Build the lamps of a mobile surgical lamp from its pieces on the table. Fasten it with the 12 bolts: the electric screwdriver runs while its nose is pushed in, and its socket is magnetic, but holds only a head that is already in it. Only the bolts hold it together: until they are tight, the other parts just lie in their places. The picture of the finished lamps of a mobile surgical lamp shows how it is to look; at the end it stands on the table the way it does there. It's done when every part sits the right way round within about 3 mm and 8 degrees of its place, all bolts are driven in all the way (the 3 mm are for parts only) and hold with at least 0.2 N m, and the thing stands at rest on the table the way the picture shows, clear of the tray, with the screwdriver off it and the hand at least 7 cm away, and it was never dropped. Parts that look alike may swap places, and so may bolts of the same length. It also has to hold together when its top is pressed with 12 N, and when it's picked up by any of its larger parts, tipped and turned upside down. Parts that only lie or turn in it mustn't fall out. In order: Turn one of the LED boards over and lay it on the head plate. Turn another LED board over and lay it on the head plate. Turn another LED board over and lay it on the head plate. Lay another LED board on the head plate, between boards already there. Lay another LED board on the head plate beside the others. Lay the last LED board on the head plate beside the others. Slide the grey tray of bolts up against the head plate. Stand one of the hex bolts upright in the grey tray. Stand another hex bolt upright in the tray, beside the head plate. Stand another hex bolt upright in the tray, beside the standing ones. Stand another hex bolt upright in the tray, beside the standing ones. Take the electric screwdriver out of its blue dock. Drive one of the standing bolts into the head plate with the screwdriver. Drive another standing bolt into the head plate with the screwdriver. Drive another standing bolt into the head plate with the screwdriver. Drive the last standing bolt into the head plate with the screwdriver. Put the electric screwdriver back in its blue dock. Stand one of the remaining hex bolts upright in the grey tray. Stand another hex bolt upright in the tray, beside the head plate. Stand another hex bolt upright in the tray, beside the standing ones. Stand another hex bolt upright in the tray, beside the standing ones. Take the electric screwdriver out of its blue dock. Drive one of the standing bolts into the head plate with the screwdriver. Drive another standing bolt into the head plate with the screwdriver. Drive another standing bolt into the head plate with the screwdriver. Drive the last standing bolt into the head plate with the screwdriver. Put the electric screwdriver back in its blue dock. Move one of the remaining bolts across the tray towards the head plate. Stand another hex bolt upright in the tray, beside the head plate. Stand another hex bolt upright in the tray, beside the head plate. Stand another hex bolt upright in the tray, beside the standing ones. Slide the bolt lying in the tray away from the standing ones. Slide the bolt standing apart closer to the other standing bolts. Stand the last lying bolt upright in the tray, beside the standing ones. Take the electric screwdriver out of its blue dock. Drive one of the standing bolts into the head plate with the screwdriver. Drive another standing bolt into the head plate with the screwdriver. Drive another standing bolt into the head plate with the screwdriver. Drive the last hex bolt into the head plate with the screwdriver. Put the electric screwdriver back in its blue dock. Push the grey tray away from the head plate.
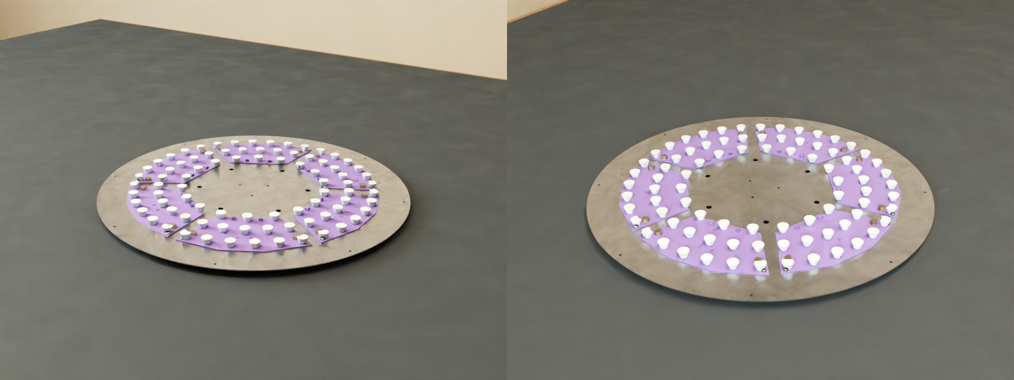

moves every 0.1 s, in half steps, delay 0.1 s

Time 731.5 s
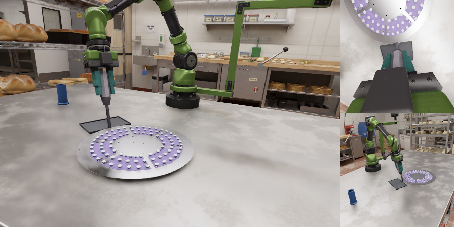C518 R448536410513598484426499433030e486444471

R504464493
R506474492
hold
hold
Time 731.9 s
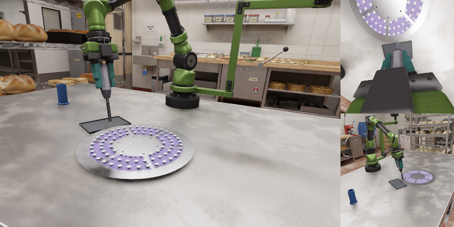C518 R449530409514598486426501433030e488444471

hold
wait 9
R509498494500504500500
R523496486501512502500
R540496473503522503500
